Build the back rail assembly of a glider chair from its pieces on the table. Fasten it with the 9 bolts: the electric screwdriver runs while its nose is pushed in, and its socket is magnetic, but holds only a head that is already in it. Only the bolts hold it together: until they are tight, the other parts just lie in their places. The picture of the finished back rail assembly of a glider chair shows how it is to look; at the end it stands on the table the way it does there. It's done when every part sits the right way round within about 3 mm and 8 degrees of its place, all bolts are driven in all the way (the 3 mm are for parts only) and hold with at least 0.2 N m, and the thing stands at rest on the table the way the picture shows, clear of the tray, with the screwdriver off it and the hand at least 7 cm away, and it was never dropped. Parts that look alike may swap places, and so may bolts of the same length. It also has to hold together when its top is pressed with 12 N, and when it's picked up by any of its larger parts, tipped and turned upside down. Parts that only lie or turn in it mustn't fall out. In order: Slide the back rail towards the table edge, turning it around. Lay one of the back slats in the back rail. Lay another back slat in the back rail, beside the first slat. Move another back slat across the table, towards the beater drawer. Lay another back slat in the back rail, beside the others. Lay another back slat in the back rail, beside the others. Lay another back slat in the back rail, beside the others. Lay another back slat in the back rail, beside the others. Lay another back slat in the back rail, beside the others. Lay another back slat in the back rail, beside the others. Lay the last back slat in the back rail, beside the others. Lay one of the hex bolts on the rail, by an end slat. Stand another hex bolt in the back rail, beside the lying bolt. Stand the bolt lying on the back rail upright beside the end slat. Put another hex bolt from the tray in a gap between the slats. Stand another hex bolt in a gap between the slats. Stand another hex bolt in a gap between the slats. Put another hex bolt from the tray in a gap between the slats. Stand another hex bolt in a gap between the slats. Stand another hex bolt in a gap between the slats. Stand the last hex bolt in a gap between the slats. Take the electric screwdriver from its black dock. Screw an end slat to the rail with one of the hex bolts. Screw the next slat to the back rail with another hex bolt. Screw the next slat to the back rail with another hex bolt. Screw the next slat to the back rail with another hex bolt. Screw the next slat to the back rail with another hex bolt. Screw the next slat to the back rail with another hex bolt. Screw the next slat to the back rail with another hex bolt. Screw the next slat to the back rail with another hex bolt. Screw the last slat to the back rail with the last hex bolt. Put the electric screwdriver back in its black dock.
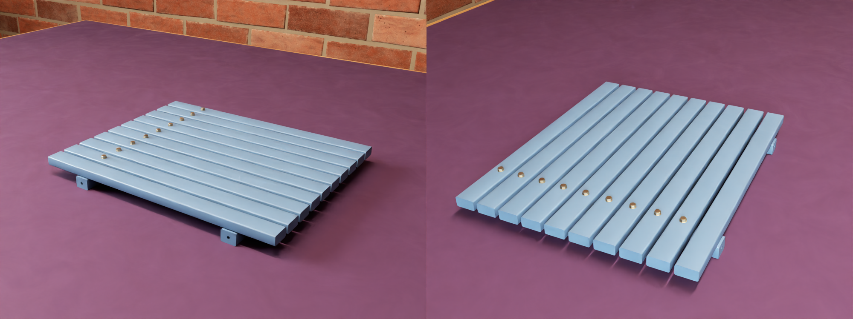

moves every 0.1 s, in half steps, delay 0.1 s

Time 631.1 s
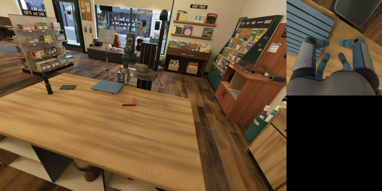C530 R460646573499600500585500447046t500468657i532500657m500532657r468500658e468536631

R481500514500506500500 B494500466
R481500514500506500500 B494500460
R483500512500506500500 B493500455
R485500512500506500500 B492500449
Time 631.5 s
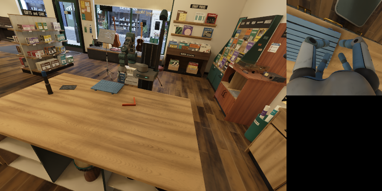C530 R449646584499600500577500436046t500468657i532500657m500532657r468500658e465536638

R487498514500506500500 B490501444
R486500513500506500500 B489501439
R489500513 B489501435
R491500512500504500500 B489501431
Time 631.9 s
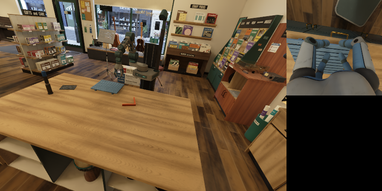C530 R435646607500600500559500419046t500468657i532500657m500532657r468500658e463536657

R492500513500504500500 B488501427
R494500512500504500500 B487501424
R495500510 B487501422
R497500508501502501500 B487501420
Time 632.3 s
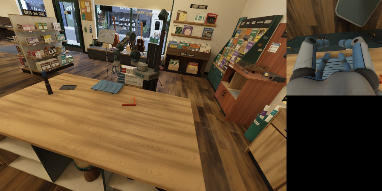C530 R425646635500600500537500407046t500468657i532500657m500532657r468500658e466536676

R498500509501502501500 B486501418
R499500507500502500500 B486501417
B486501417
R499500502500502500500 B486501417
